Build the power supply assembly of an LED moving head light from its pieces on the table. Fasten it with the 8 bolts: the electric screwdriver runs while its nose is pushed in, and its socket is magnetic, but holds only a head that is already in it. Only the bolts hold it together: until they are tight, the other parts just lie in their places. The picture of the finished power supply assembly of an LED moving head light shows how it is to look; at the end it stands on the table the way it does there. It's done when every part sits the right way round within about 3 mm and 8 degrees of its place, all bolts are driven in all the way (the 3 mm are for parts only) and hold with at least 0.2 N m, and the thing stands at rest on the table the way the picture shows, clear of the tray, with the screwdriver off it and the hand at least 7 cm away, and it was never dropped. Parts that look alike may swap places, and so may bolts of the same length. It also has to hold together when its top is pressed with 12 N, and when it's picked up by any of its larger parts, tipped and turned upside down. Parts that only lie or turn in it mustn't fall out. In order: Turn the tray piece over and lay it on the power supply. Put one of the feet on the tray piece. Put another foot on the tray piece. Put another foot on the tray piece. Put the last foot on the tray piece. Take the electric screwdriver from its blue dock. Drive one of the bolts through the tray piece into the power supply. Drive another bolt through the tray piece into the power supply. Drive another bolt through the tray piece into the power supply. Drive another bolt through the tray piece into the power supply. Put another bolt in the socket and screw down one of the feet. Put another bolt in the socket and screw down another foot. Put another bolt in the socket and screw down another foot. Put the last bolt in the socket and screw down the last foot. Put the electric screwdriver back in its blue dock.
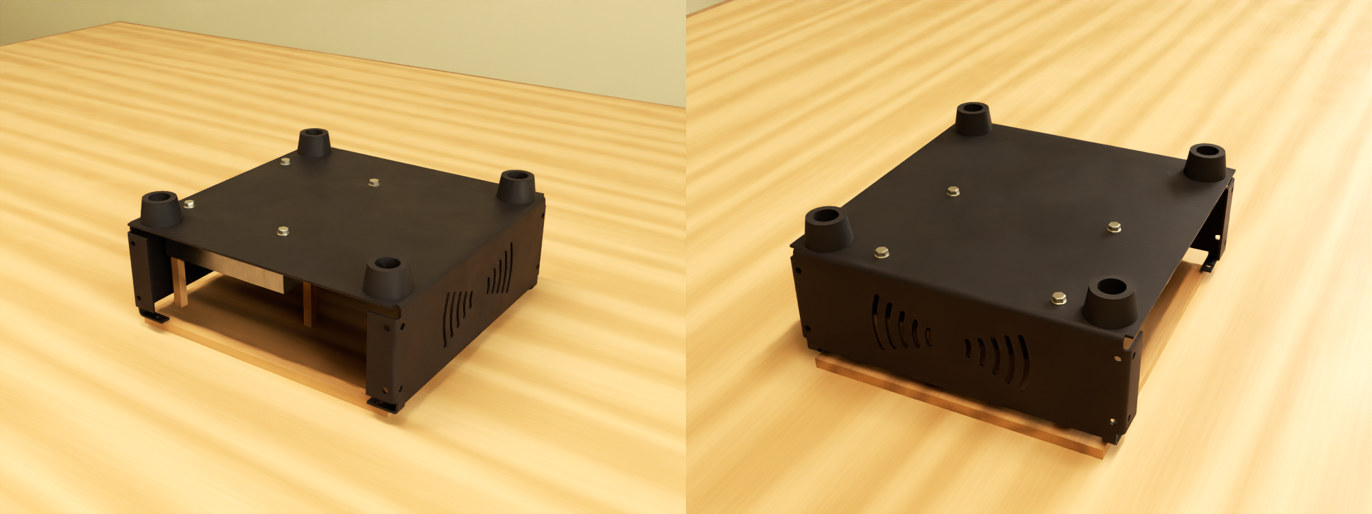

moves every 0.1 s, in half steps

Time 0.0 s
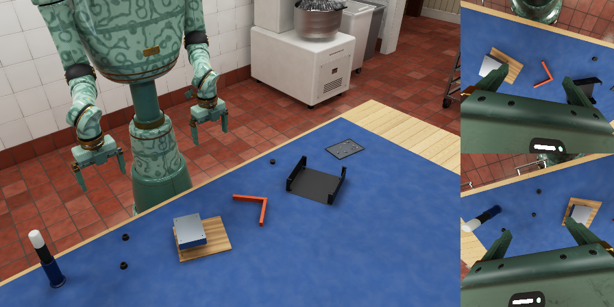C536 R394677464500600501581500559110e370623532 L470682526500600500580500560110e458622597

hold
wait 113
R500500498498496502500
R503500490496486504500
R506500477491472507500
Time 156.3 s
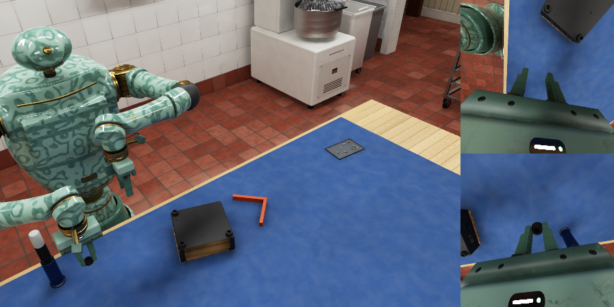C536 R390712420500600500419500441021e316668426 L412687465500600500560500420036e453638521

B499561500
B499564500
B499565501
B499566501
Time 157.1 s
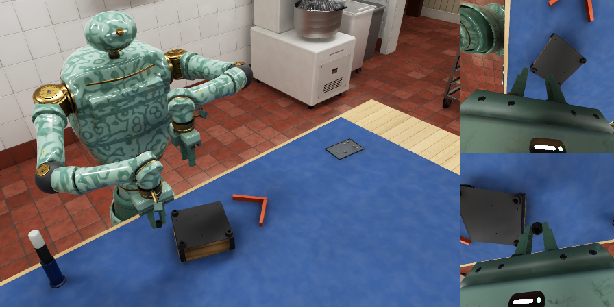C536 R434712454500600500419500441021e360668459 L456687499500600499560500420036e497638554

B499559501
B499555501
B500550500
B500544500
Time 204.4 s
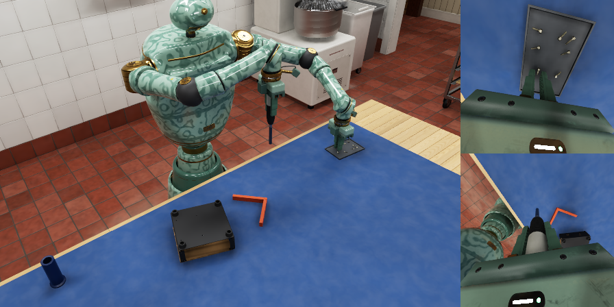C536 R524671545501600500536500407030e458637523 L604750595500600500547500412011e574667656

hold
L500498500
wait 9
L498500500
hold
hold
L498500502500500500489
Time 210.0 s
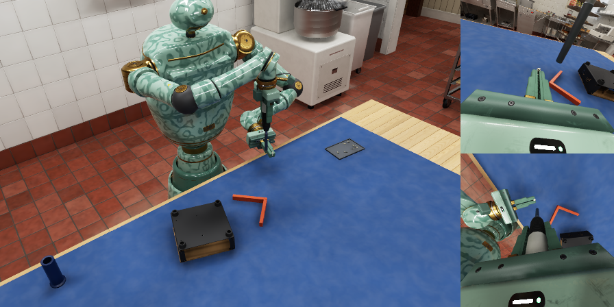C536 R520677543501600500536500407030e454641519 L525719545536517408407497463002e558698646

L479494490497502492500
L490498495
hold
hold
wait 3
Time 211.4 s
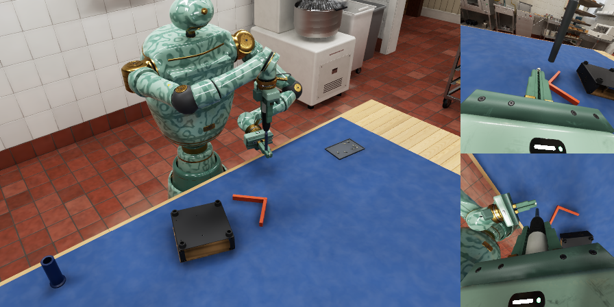C536 R520677543501600500536500407030e454641519 L523719544536515408407500464002e556699643

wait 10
R500498502
R502498504
R506500505
R511504507
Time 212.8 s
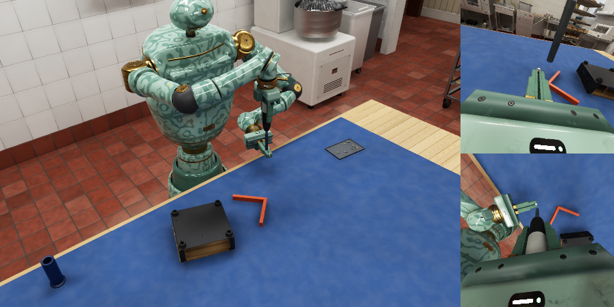C536 R521677543501600500536500407030e455641520 L523719544536515408407500464002e556699643

R515508510
R513510507
R508512505
R504506502
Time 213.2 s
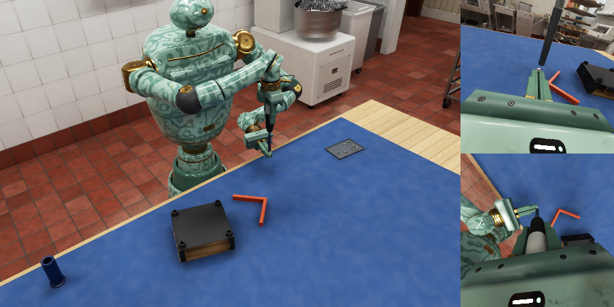C536 R524680545501600500536500407030e457643522 L523719544536515408407500464002e556699643

hold
hold
R498498502
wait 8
R498500502
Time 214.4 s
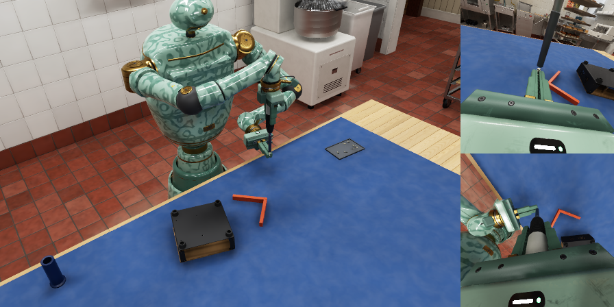C536 R524680545501600500536500407030e457644522 L523719544536515408407500464002e556699643

R498502502
R498506502
R500508502
R500508500
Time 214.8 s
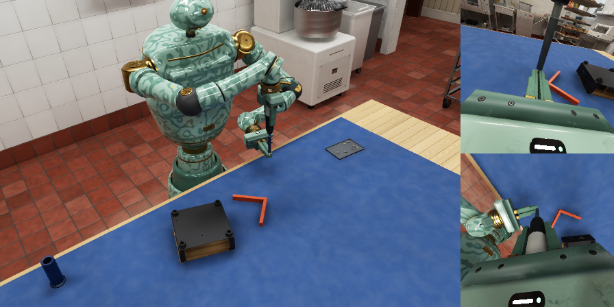C536 R524682545501600500536500407030e457645522 L523719544536515408407500464002e556699643

R498508500
R498510500
R498512502
L500492500
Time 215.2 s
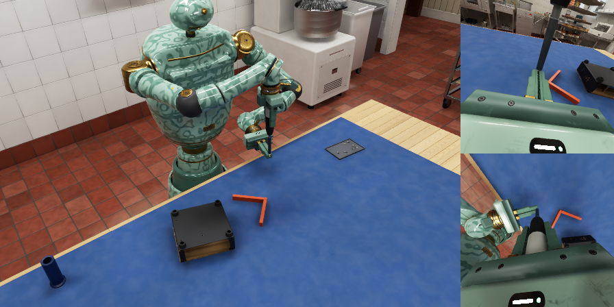C536 R524683545501600500536500407030e457646522 L523720544536516408407500464001e556699643

hold
R498500500
R498496502
hold
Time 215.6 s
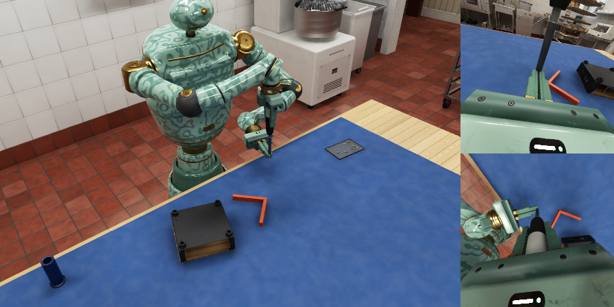C536 R524683545502600500536499407030e457646522 L523719544536516408407500464002e557699643

R498500502
hold
hold
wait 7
L500498500500500500514
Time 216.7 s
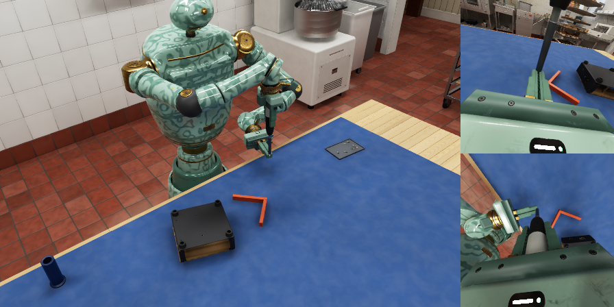C536 R524683545502600500536499407030e457646522 L523719544536516408407500464002e557699643

R500498502 L500498500500500500513
hold
L498500502
hold
hold
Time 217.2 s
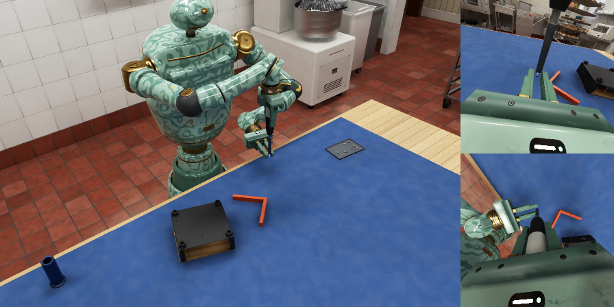C536 R524683545501600500536500407030e457646522 L523719544536516408407500464015e557699643

R498490500
R498482502
R498476502
R500474500
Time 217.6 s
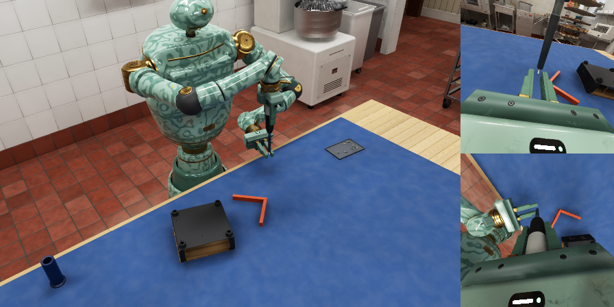C536 R524680545501600500536500407030e457643522 L523719544536516408407500464015e557699643

R500478500
hold
hold
hold
hold
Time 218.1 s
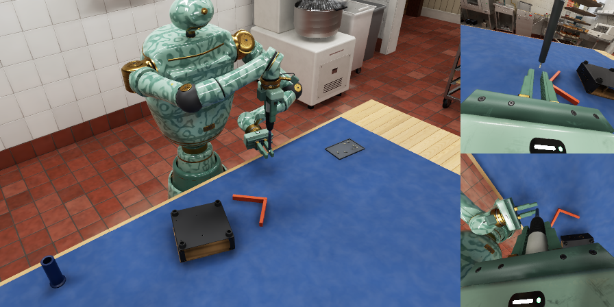C536 R524678545501600500536500407030e457642522 L523719544536516408407500464015e557699643

hold
hold
hold
hold
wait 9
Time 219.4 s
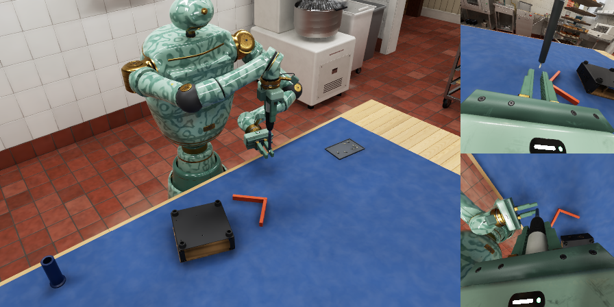C536 R524678545501600500536500407030e457642522 L523719544536516408407500464015e557699643

hold
hold
hold
hold
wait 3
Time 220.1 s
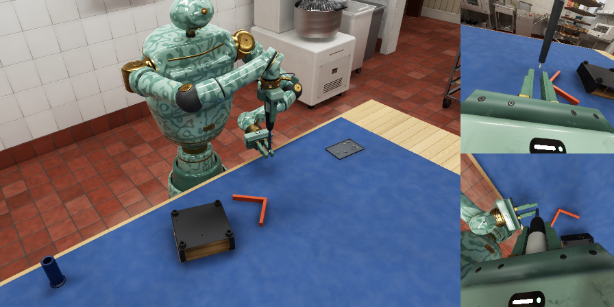C536 R524678545501600500536500407030e457642522 L523719544536516408407500464015e557699643

hold
hold
hold
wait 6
R496498500 L498498504500500500496
